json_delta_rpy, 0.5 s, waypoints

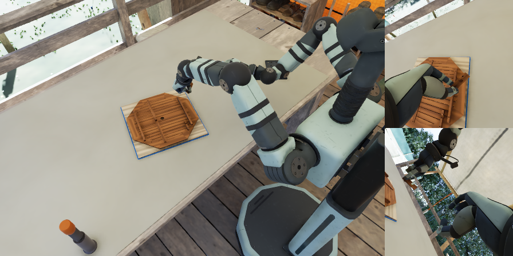R 583 -45 171, 80 23 -55, 43 42 80, 16, tips 14 19 91, 14 60 92, 5 36 62, -8 34 55. L 626 126 130, -16 -41 -90, -87 -38 32, 0, tips 13 -31 105, 13 -46 106, 6 -37 56, -8 -35 50. Base. Camera -72 676 994, 48 -39 -79, -66 -75 -4

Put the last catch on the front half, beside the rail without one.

{"right": {"position": {"x": -23.0, "y": -86.4, "z": -10.0}, "rotation": {"roll": -3.1, "pitch": 19.5, "yaw": -7.9}, "grip": 0.21, "thumb": {"thumb_x": 0.6, "thumb_y": -0.4, "thumb_z": 0.3}, "index": {"index_x": -0.4, "index_y": -0.1, "index_z": 0.0}, "middle": {"middle_x": 0.0, "middle_y": 0.0, "middle_z": 0.1}, "ring": {"ring_x": 0.0, "ring_y": 0.0, "ring_z": 0.1}}, "left": {"position": {"x": -12.7, "y": 91.3, "z": -20.0}, "rotation": {"roll": 10.3, "pitch": -1.7, "yaw": 17.1}, "thumb": {"thumb_x": 1.0, "thumb_y": -6.9, "thumb_z": -2.0}, "index": {"index_x": 1.0, "index_y": 6.0, "index_z": -2.0}, "middle": {"middle_x": 0.0, "middle_y": 0.0, "middle_z": 0.8}, "ring": {"ring_x": 0.0, "ring_y": -0.2, "ring_z": -0.9}}, "base": {"forward": 0.0, "left": -0.1, "turn_left": 0.0}}
